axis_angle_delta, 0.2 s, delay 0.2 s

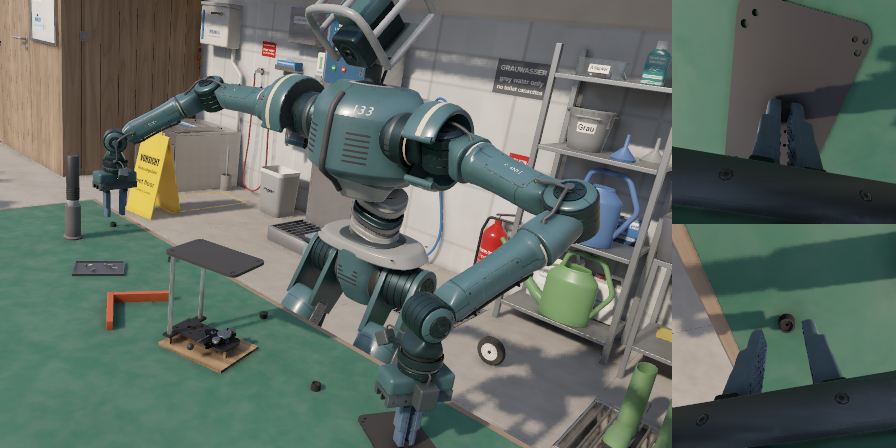R 282 -674 806, 0 0 -100, 100 1 0, 34. L 376 447 778, 0 1 -100, -89 46 0, 7. Base. Camera 1056 824 1348, -73 -62 -30, -67 73 13

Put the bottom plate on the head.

right position: 0.0 0.0 0.0
left position: 0.1 -0.1 3.2; rotation: -0.04 -0.07 1.00 1.0; gripper: 0.0
base: 0.0 0.0 0.0
